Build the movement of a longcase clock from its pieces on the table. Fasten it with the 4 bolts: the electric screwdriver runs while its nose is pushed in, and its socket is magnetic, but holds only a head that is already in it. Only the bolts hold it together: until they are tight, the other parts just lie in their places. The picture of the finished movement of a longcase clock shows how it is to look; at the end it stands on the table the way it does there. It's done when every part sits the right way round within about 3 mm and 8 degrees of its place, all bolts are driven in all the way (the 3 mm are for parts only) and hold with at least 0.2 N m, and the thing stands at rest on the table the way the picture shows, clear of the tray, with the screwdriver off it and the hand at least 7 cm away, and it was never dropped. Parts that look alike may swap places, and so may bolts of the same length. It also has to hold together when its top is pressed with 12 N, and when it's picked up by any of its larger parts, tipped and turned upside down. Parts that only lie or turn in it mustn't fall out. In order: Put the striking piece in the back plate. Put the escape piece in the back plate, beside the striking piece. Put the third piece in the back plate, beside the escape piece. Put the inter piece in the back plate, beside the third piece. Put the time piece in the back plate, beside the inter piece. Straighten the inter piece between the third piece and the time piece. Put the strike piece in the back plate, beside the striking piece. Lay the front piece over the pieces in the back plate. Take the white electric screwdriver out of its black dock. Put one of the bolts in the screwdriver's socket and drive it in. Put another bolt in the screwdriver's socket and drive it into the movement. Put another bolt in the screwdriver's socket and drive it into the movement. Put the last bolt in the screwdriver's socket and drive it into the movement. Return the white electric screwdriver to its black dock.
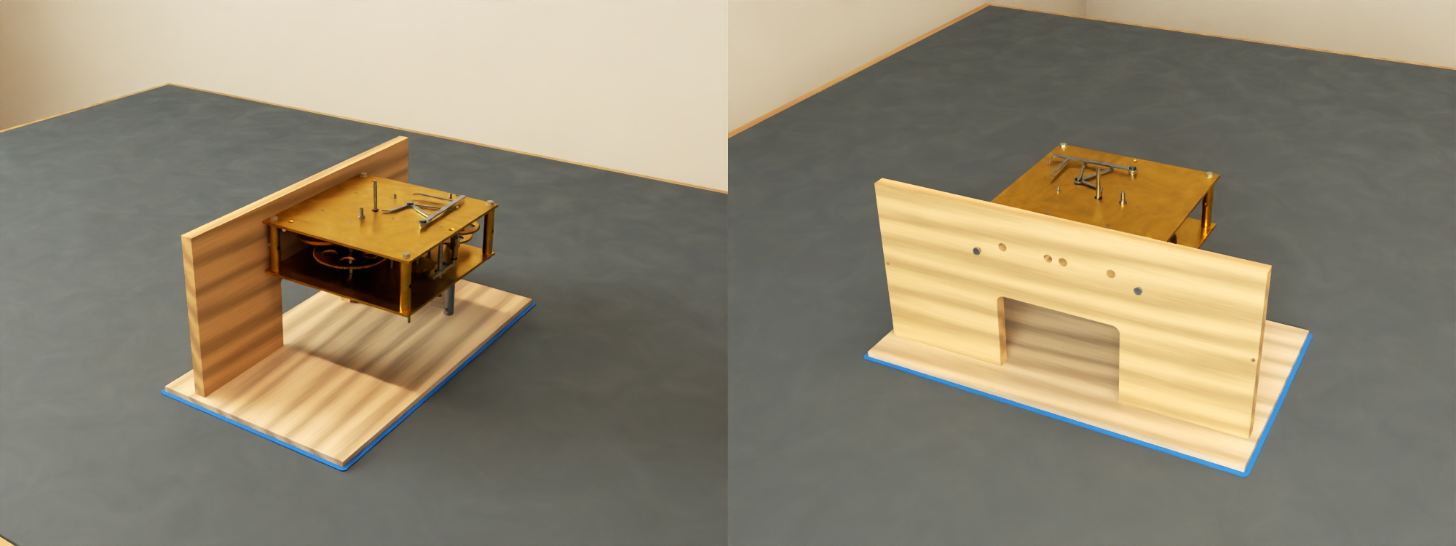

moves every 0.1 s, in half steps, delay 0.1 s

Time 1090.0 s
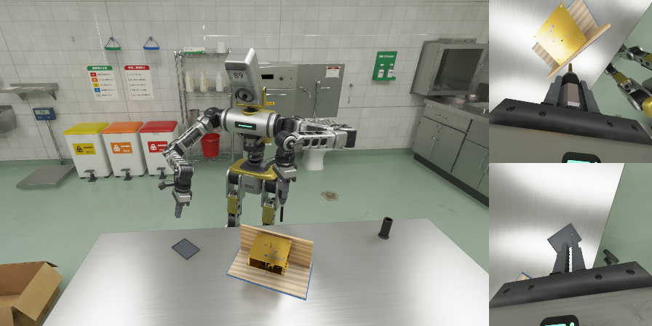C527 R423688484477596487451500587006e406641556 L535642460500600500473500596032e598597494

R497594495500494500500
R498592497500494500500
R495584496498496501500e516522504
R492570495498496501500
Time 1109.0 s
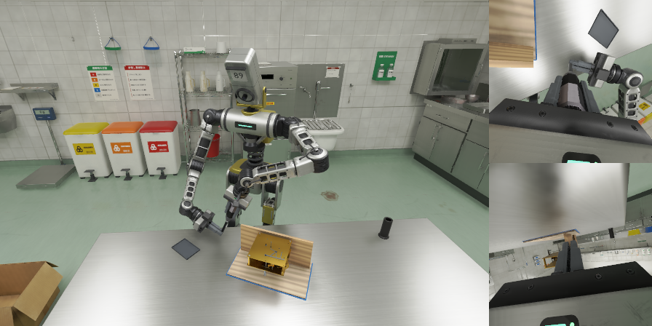C527 R472718492583541462541500591002e428674582 L483685486465592515416461538032e572616483

L498504504498498497500
L501506502500500500500
L504508500500500504500
hold
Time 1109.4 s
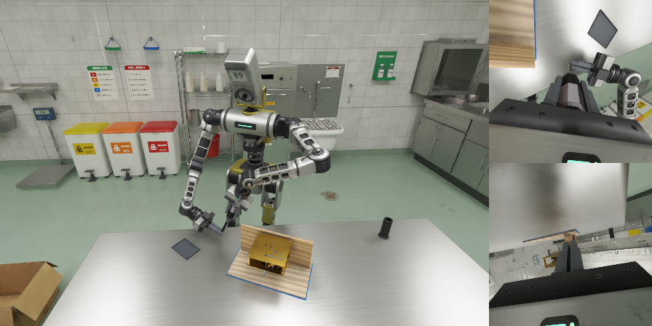C527 R472718492583541462541500591002e428674582 L483685486463592515416460537032e573617483

L500504500500500500500
L500500500
L503498501
hold
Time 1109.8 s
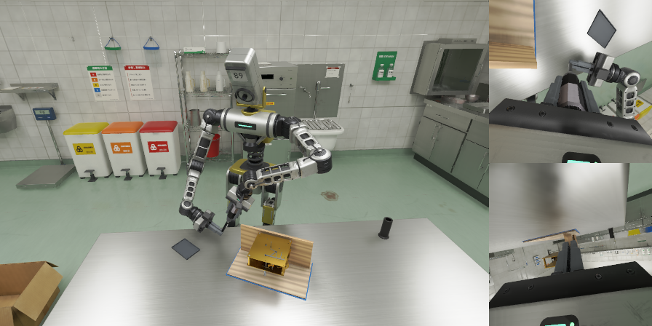C527 R472717492583541462541500591002e428674582 L484685486462591516417459537032e574617484

L500502500
L498502501
hold
hold
